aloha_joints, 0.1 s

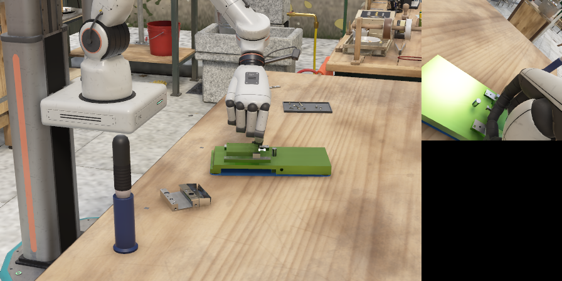R joints 13 20 113 -66 50 90, 583 -239 806, 0 0 -100, 22 -98 0, 0, tips 24 58 154, 27 74 157, 9 64 89, -14 61 79, -31 59 72. Torso joints 412. Base. Camera 960 -1852 1415, -28 90 -34, 96 30 0
[0.235, 0.356, 1.966, -1.154, 0.864, 1.575, 0.00, 0.024, 0.058, 0.154, 0.027, 0.074, 0.157, 0.009, 0.064, 0.089, -0.014, 0.061, 0.079, -0.031, 0.059, 0.072, 0.412, 0.000, 0.000, 0.000]

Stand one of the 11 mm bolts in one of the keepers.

[0.235, 0.356, 1.966, -1.154, 0.864, 1.576, 0.00, 0.024, 0.056, 0.154, 0.027, 0.076, 0.157, 0.009, 0.063, 0.089, -0.015, 0.061, 0.080, -0.031, 0.059, 0.072, 0.412, 0.000, 0.000, 0.000]
